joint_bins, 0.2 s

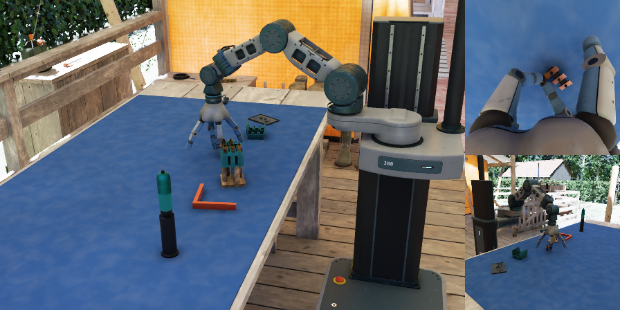R joints 91 9 52 76 0 52 -137, -29 -635 46, 0 0 -100, 80 60 0, 7, tips 0 -12 157, 100 0 155, 0 13 157, -104 0 153. Torso joints 570. Base. Camera 1767 15 823, -87 -28 -40, -30 95 -3

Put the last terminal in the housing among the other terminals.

128 128 121 125 128 138 128 0 128 128 128 127 128 128 128 128 128 129 128 128 128 128 128 128
